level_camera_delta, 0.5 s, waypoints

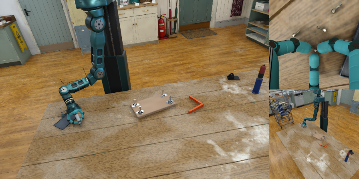R -485 869 916, 14 97 -20, -55 24 80, 14, tips 0 -16 137, 14 8 136, -13 8 136. Base. Camera 870, -6 56 82, 99 11 0

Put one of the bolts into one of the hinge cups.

R500502500500500500486t500509500i493496500m506497500 B500500500
